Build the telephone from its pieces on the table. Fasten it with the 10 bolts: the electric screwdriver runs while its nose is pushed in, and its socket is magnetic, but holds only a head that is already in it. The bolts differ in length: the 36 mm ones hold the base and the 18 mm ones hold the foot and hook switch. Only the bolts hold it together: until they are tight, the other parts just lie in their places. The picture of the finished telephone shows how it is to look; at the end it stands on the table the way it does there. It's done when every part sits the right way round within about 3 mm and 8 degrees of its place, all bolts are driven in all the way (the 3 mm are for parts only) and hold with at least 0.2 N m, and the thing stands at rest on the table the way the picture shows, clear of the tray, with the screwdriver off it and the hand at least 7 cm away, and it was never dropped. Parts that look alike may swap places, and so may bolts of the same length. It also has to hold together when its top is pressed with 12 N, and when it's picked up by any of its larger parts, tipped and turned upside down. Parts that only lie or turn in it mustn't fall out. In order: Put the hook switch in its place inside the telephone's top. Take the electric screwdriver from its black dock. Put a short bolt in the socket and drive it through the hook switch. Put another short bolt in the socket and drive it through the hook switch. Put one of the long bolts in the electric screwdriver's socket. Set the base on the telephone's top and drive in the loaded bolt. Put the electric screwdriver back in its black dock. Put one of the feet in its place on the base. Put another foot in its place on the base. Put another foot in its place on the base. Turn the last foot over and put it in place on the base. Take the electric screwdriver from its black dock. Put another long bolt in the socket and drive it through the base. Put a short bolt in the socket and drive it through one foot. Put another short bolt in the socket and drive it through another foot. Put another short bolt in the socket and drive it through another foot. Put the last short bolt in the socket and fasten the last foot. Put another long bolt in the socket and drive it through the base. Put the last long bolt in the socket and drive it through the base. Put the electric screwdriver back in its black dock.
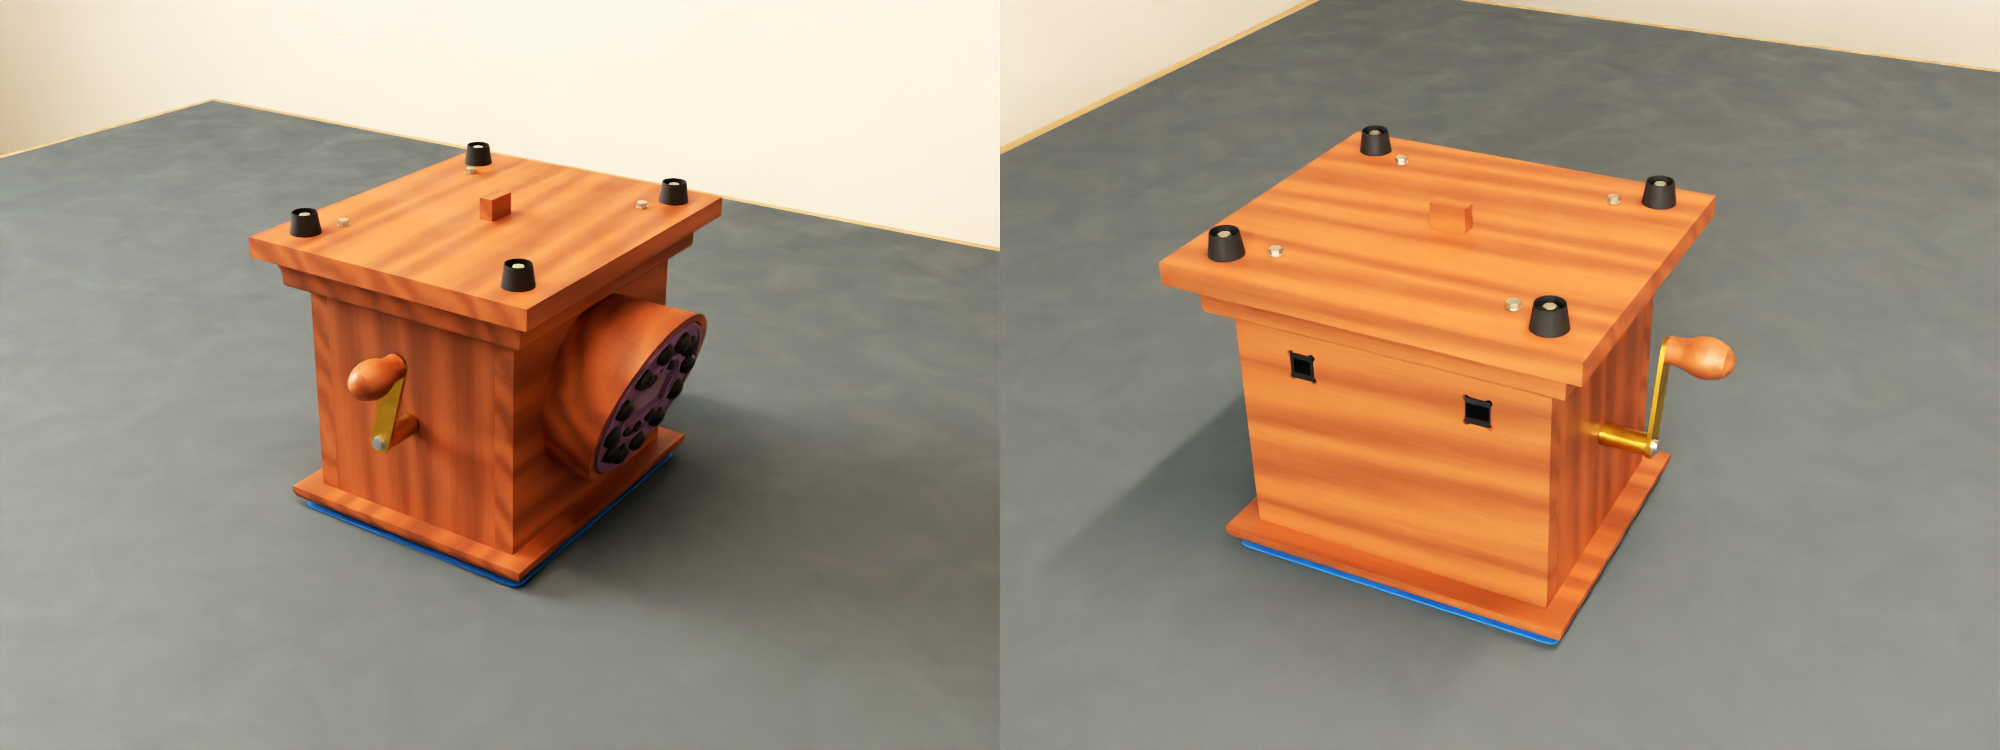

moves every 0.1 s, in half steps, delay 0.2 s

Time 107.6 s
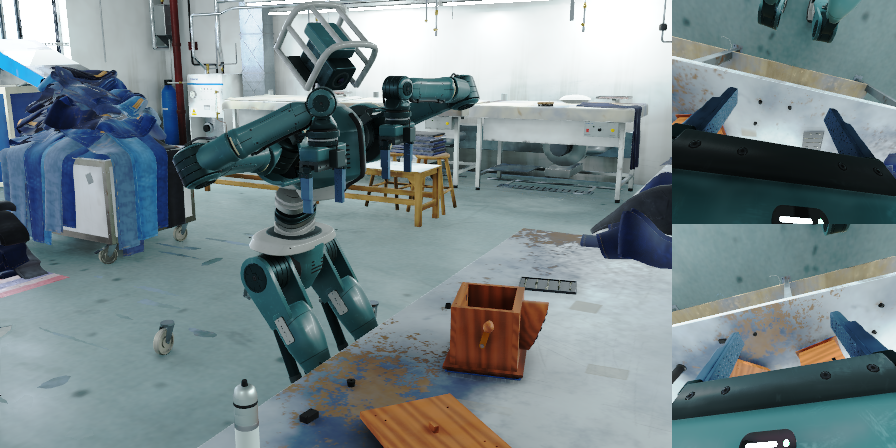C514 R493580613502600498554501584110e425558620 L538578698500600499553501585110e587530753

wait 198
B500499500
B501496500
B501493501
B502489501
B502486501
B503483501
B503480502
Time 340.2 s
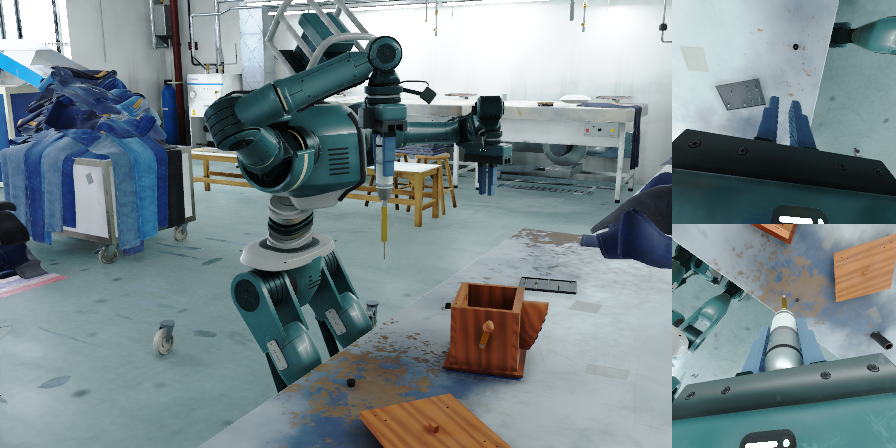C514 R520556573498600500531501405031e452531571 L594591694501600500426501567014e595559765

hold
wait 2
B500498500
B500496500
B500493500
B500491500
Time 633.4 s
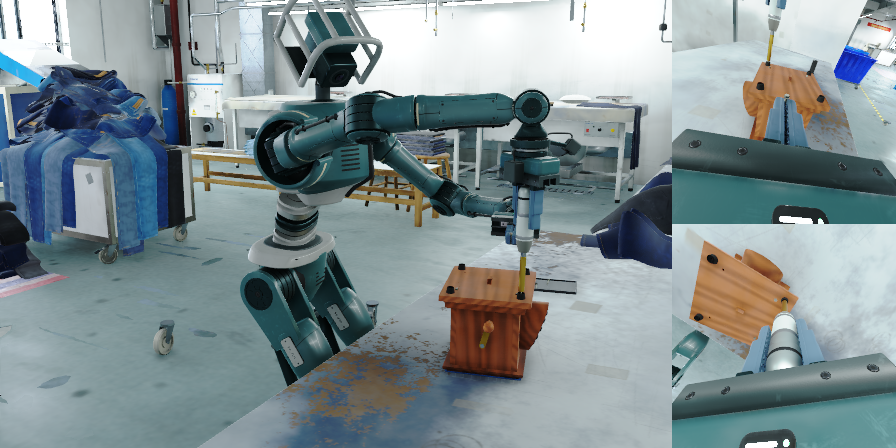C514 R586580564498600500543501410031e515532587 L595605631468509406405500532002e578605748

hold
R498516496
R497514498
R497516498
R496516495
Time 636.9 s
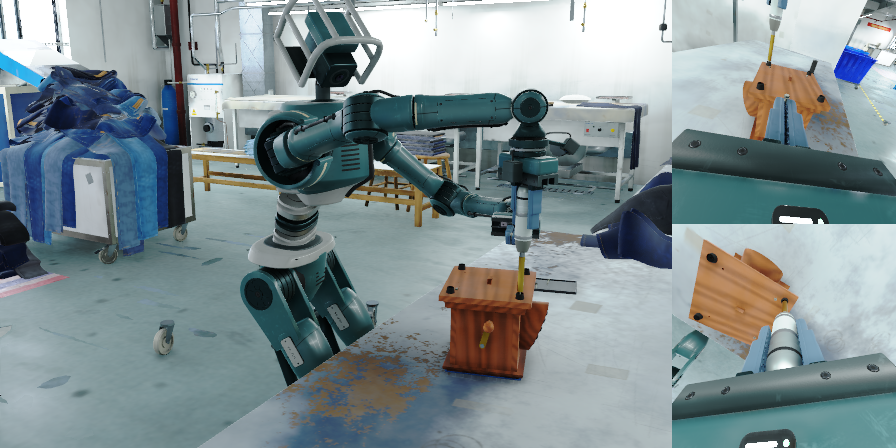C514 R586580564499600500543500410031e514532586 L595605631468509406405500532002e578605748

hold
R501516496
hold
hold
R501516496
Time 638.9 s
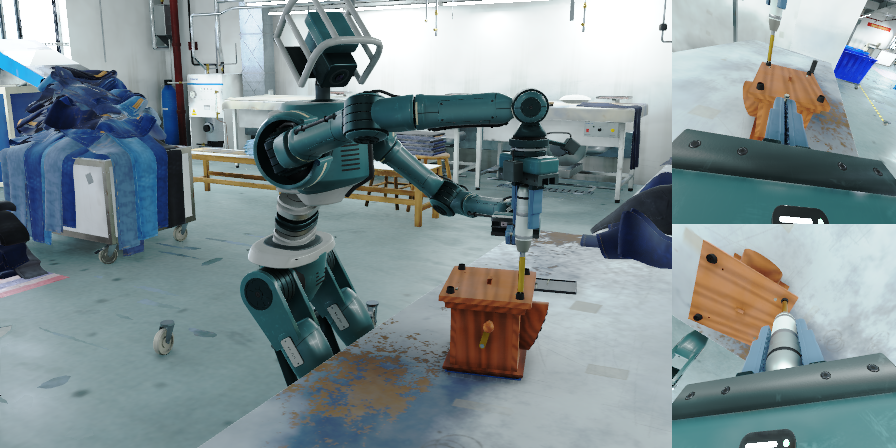C514 R586580565498600499543500410031e514531586 L595605631468509406405500532002e578605748

R497514493
hold
R500514493
hold
R501514496
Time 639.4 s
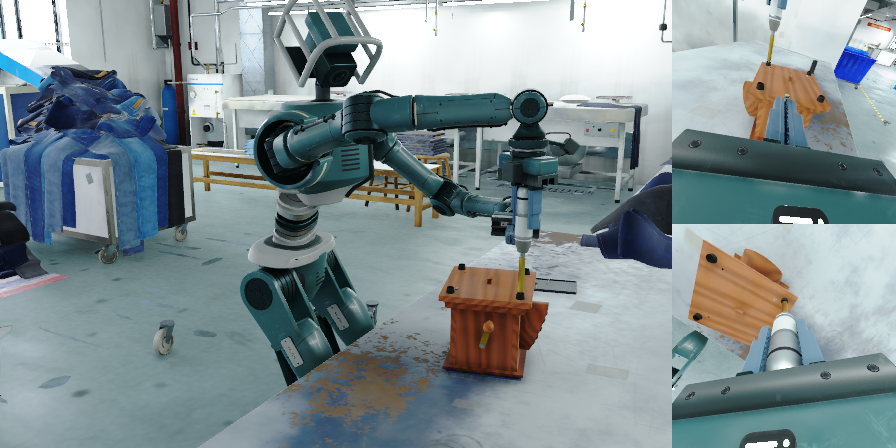C514 R586580564499600500543500410031e514532586 L595605631468509406405500532002e578605748

R502514497
hold
hold
hold
hold
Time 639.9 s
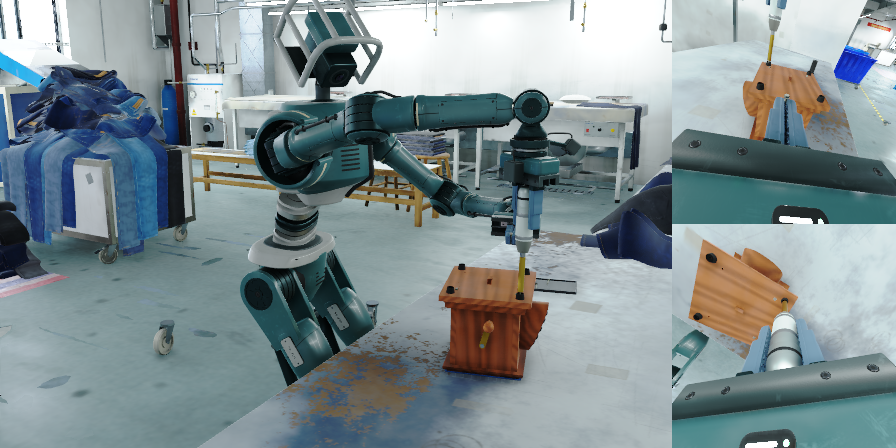C514 R586580564498600500543501410031e515532587 L595605631468509406405500532002e578605748

hold
hold
R502516497
R503516499
hold
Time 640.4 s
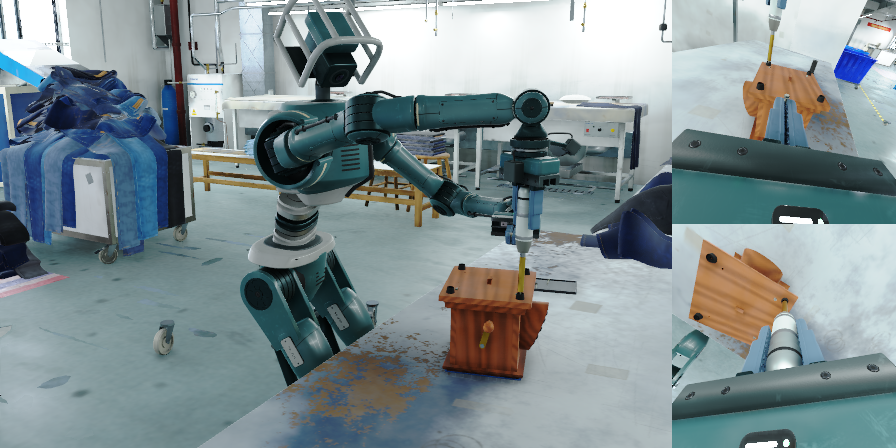C514 R586580564498600500543501410031e515532587 L595605631468509406405500532002e578605748

R501516498
R500516500
hold
R498516499
R497514498
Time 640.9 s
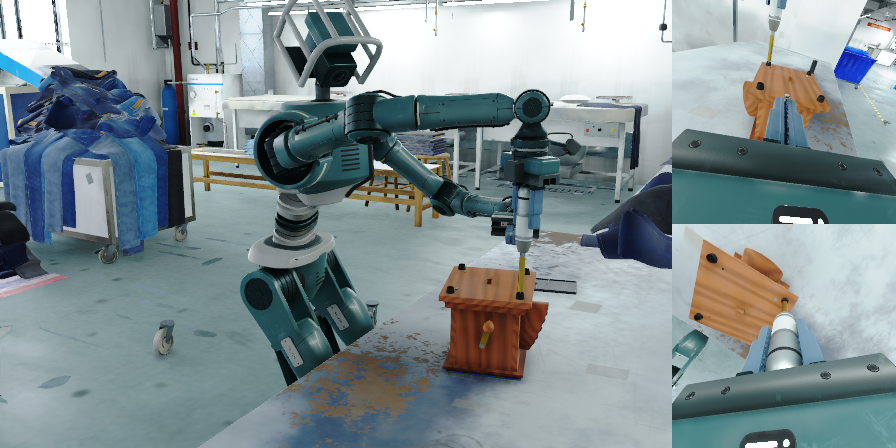C514 R586580564497600499543500410031e515532587 L595605631468509406405500532002e578605748

R496514495
hold
R496516495
hold
R499516494
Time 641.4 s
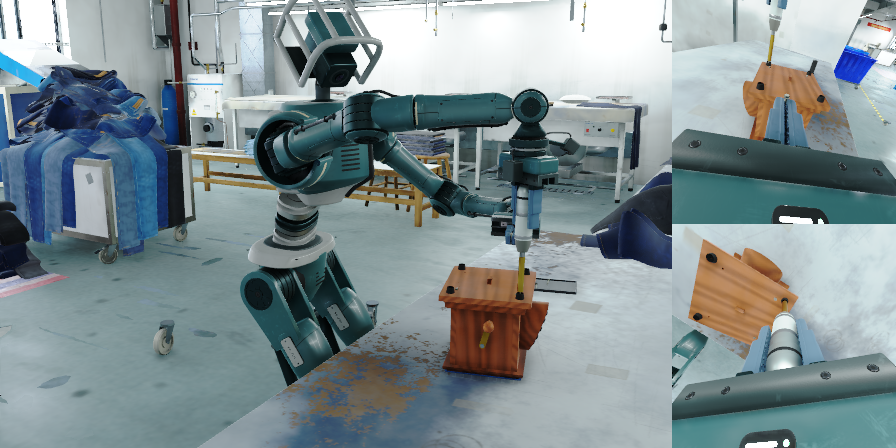C514 R586580564498600499543500410031e514531586 L595605631468509406405500532002e578605748

R500516493
hold
R501514496
R502514494
hold
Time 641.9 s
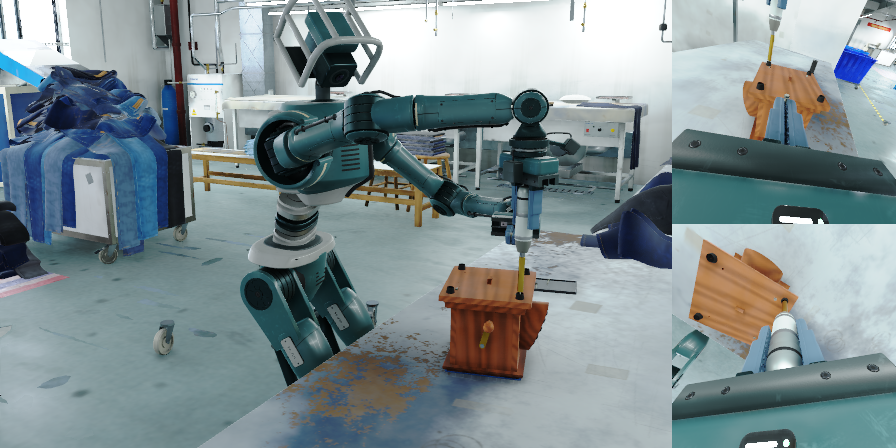C514 R586580564498600500543501410031e514532586 L595605631468509406405500532002e578605748

R501514496
hold
hold
hold
R501514496
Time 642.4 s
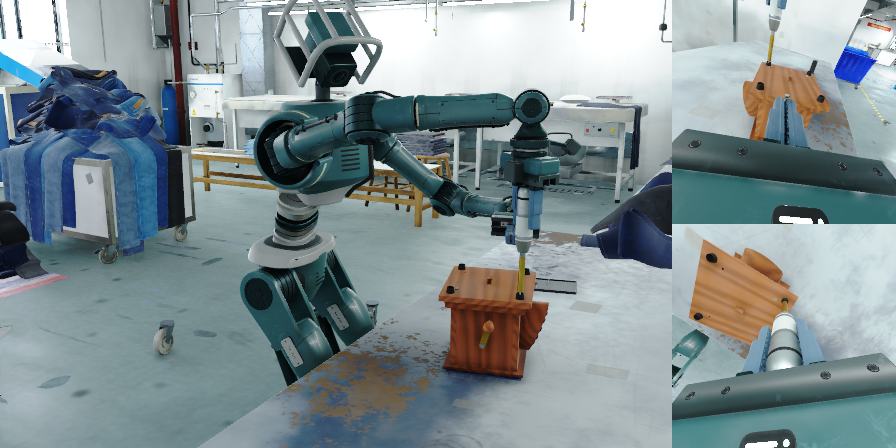C514 R586580564498600500543501410031e515532587 L595605631468509406405500532002e578605748

hold
R502514497
hold
R501516498
hold
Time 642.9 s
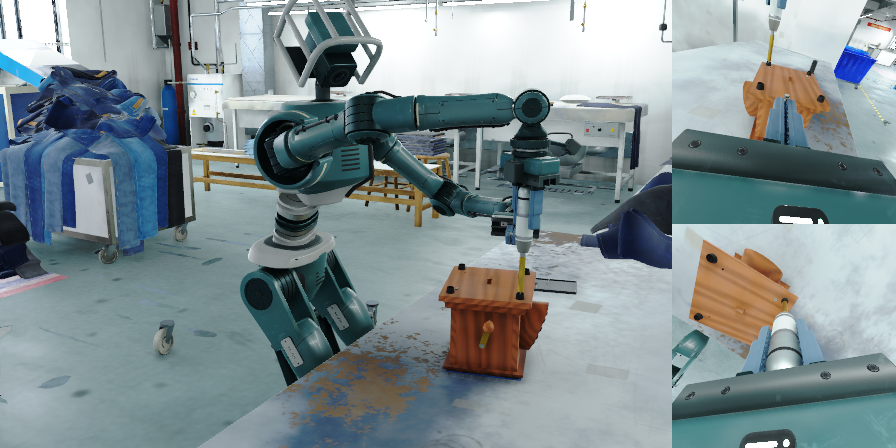C514 R586580564498600500543501410031e515532587 L595605631468509406405500532002e578605748

R499516497
R497516498
hold
R497516498
hold
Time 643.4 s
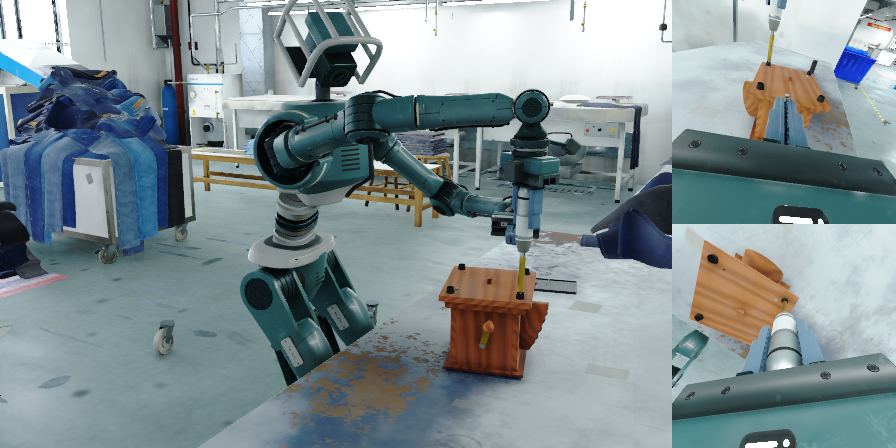C514 R586580565498600499543500410031e514532587 L595605631468509406405500532002e578605748

R498516496
R496516495
R496516495
R497516493
R497516493
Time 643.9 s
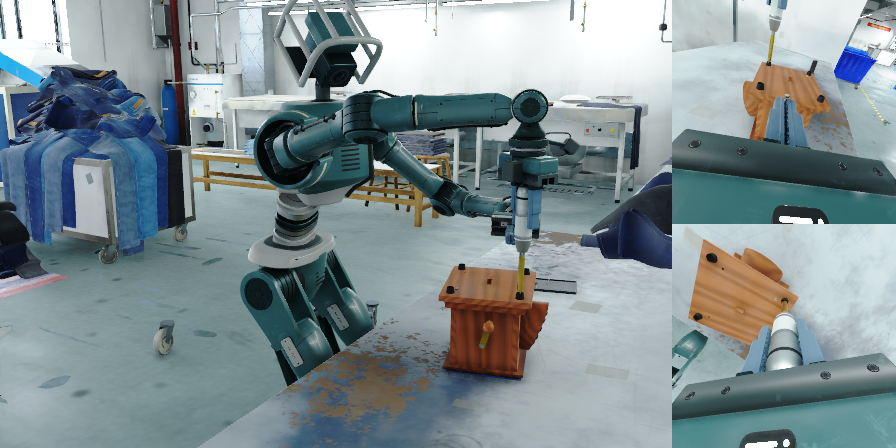C514 R585580564498600499543500410031e514532586 L595605631468509406405500532002e578605748

R500516493
R502516494
R502514494
hold
hold
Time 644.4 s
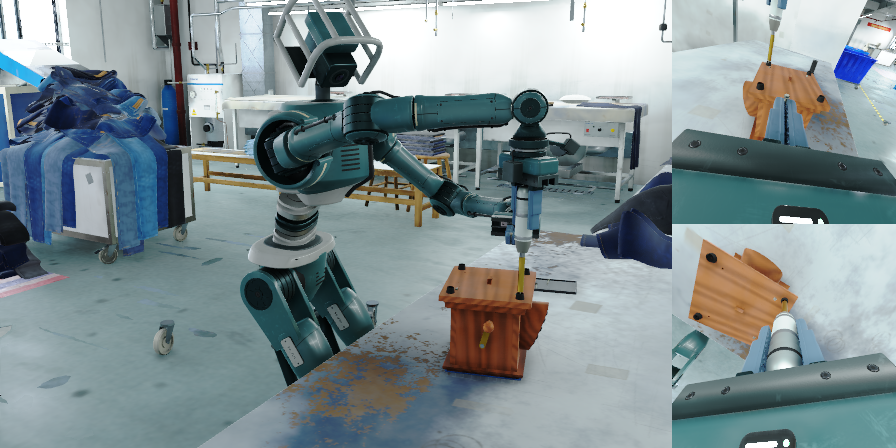C514 R586580564498600500543501410031e514532586 L595605631468509406405500532002e578605748

R501514496
hold
hold
hold
R502516497
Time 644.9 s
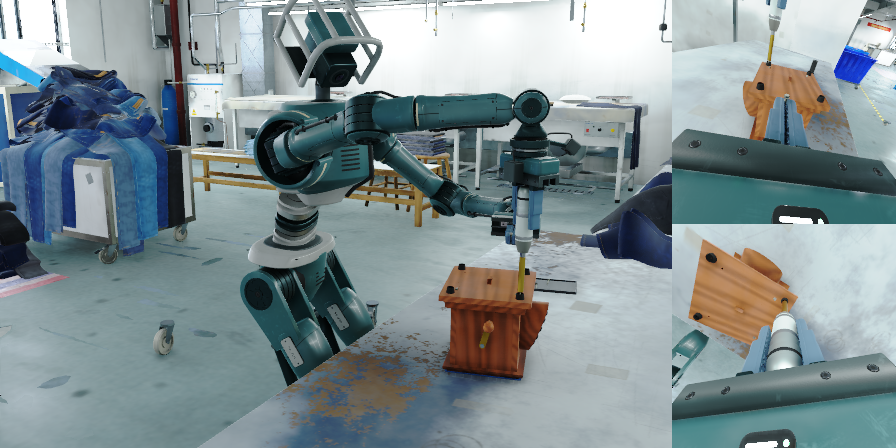C514 R586580564498600500543501410031e515532587 L595605631468509406405500532002e578605748

R504516498
R503516499
hold
R501516498
R498518499
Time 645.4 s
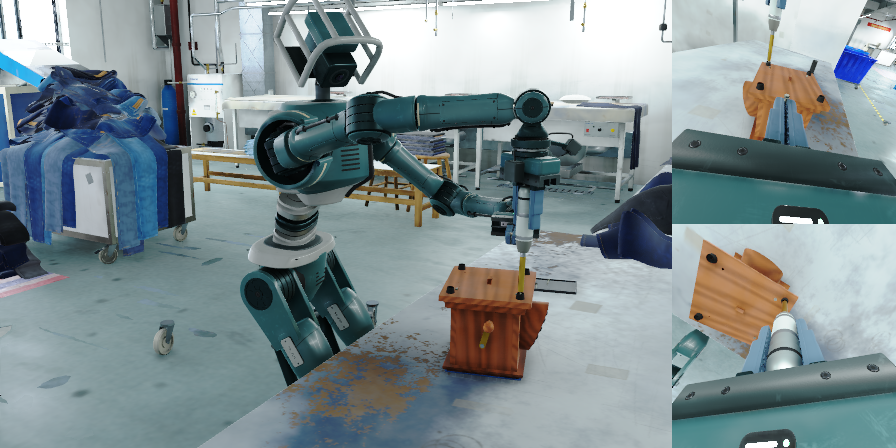C514 R586580564497600500543501410031e515532587 L595605631468509406405500532002e578605748

R498516499
hold
R497516498
R496516495
hold
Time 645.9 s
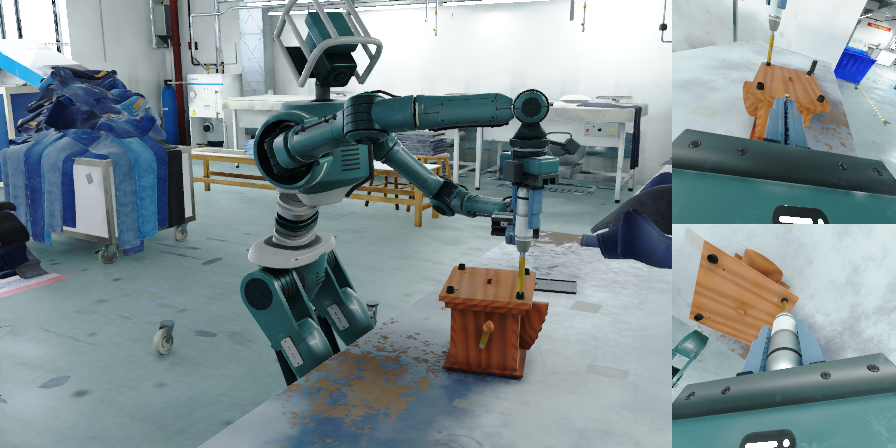C514 R586580565498600499543500410031e514532586 L595605631468509406405500532002e578605748

R497516493
R497516493
hold
R499516494
R502516494
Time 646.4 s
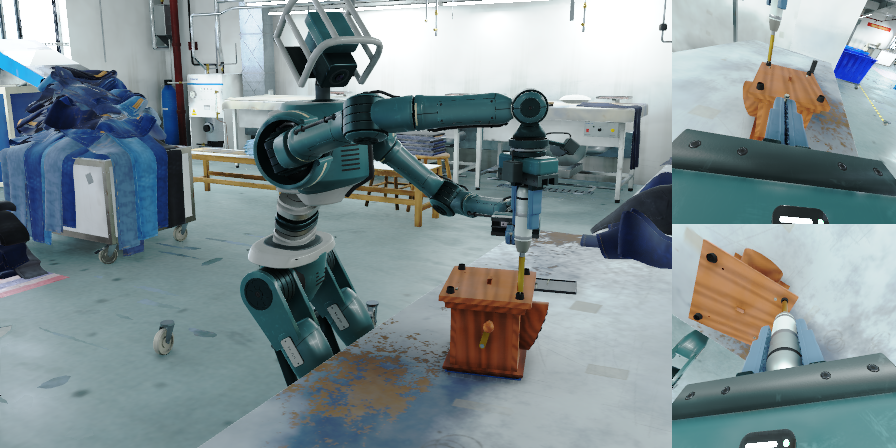C514 R586580564498600499543500410031e514532586 L595605631468509406405500532002e578605748

R502518494
R501518496
hold
hold
hold
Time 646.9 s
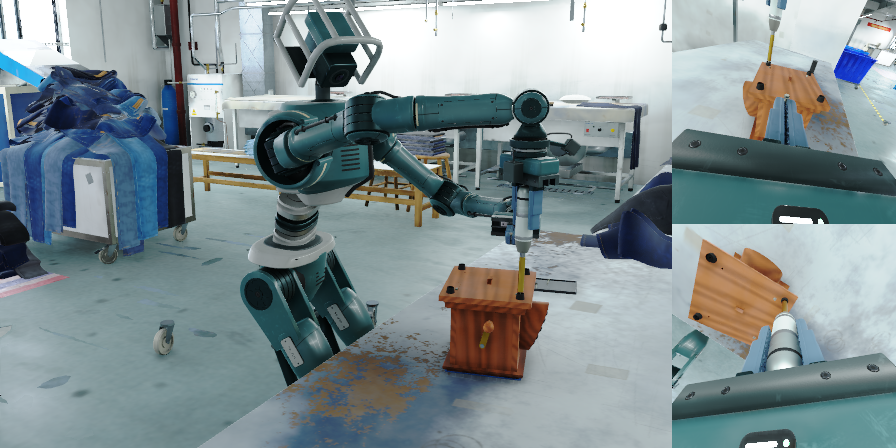C514 R586580564498600500543501410031e515532586 L595605631468509406405500532002e578605748

hold
hold
hold
hold
hold
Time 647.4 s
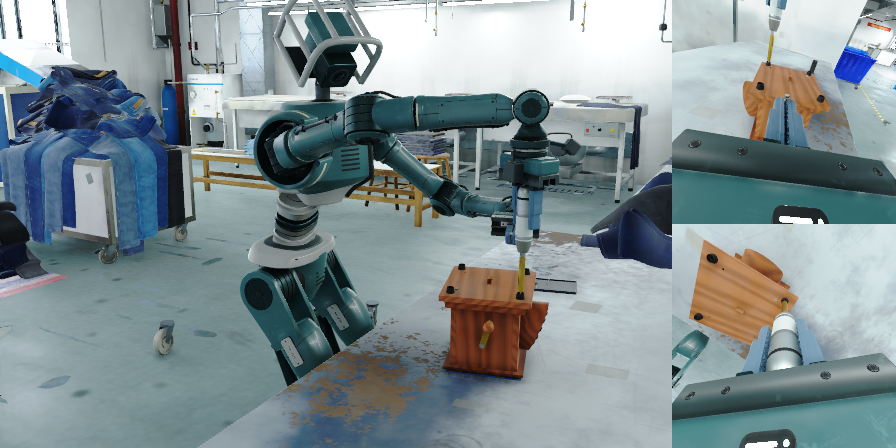C514 R586580564498600500543501410031e515532587 L595605631468509406405500532002e578605748

hold
hold
hold
hold
hold
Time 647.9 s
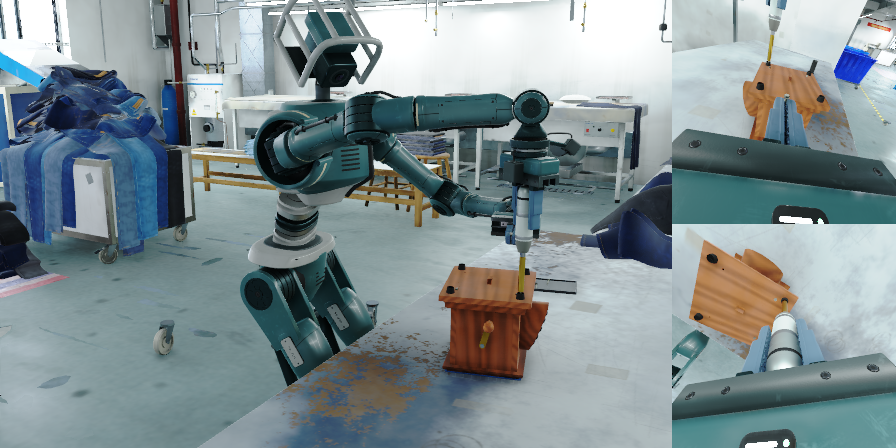C514 R586580564498600500543501410031e515532587 L595605631468509406405500532002e578605748

hold
hold
hold
hold
hold
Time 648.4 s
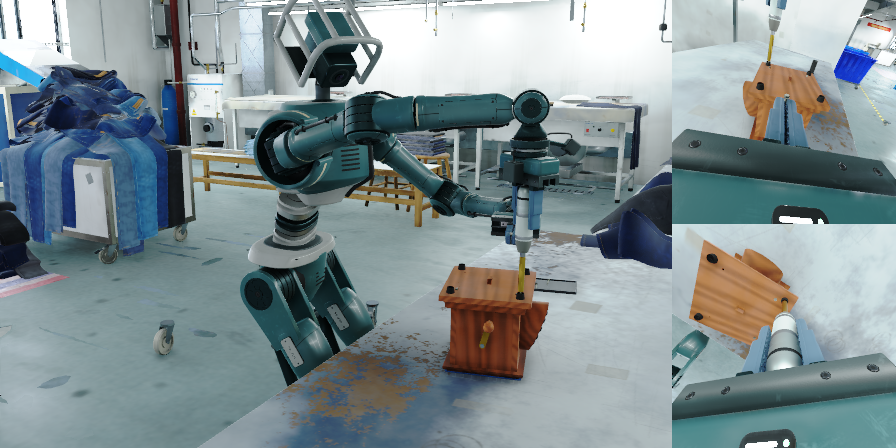C514 R586580564498600500543501410031e515532587 L595605631468509406405500532002e578605748

hold
hold
hold
hold
hold
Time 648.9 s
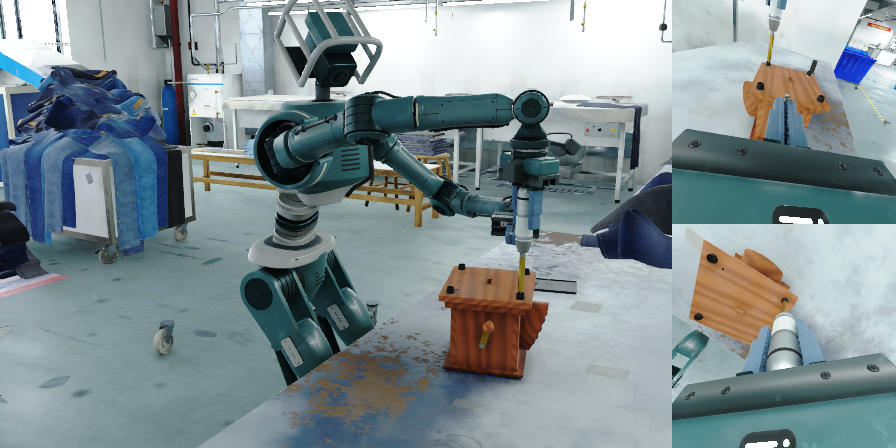C514 R586580564498600500543501410031e515532587 L595605631468509406405500532002e578605748

hold
hold
hold
hold
hold
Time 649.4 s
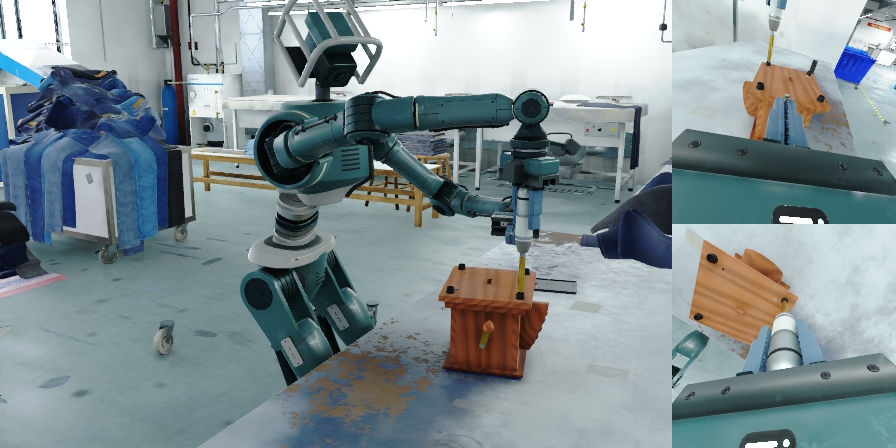C514 R586580564498600500543501410031e515532587 L595605631468509406405500532002e578605748

hold
hold
hold
hold
hold
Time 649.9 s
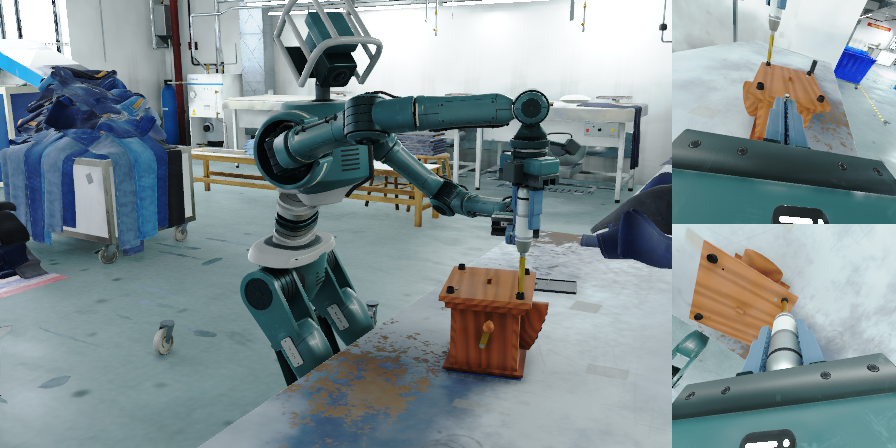C514 R586580564498600500543501410031e515532587 L595605631468509406405500532002e578605748

hold
hold
hold
hold
hold
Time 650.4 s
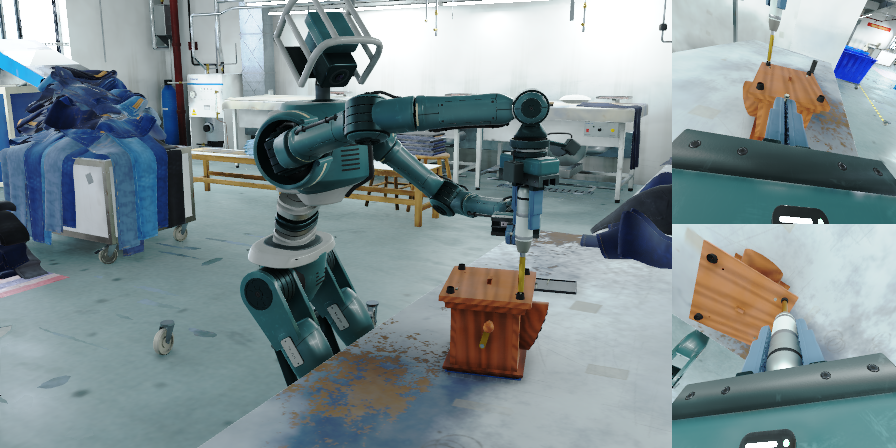C514 R586580564498600500543501410031e515532587 L595605631468509406405500532002e578605748

hold
hold
hold
hold
hold
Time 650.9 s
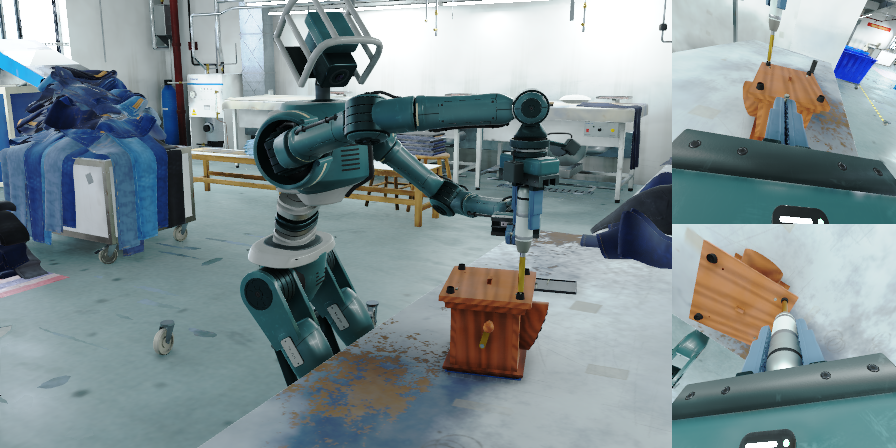C514 R586580564498600500543501410031e515532587 L595605631468509406405500532002e578605748

hold
hold
hold
hold
hold
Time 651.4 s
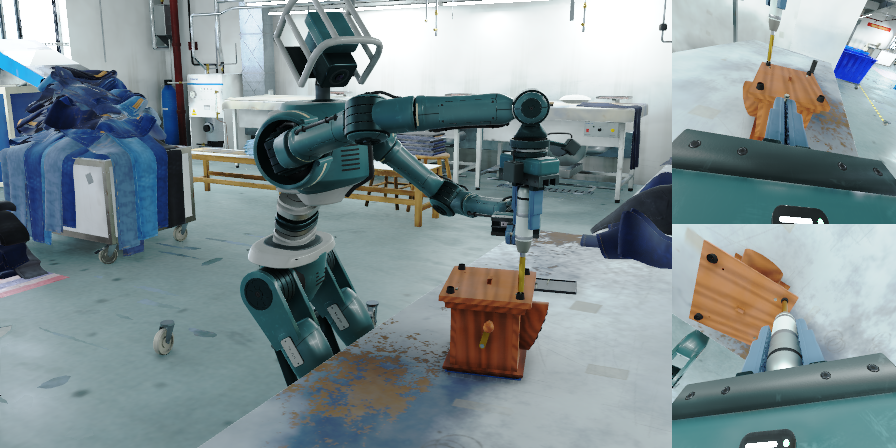C514 R586580564498600500543501410031e515532587 L595605631468509406405500532002e578605748

hold
hold
hold
hold
hold
